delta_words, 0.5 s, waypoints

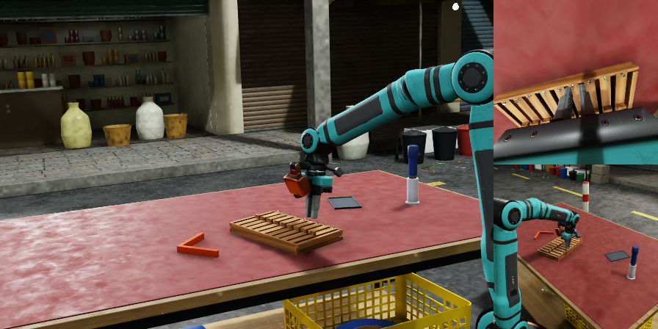R 175 475 1651, -13 99 -10, 60 -1 -80, 14. Base. Camera 532, -1 19 98, 100 5 0

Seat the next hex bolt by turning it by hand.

R left 5 down 1 away 5 tipnear 2 ccw 67 tipleft 1 B500500500
